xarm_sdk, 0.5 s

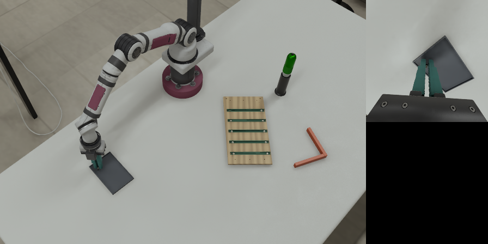R 65 -501 16, 5 -6 -100, 75 66 0, 6. Camera 769 -769 1345, -39 39 -83, 71 71 0
arm.set_servo_cartesian([65.1, -501.4, 15.6, -179.8, 4.2, 131.4])
arm.set_gripper_position(67)

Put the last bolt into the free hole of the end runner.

arm.set_servo_cartesian([72.5, -494.4, 35.3, -179.7, 2.7, 135.1])
arm.set_gripper_position(3)
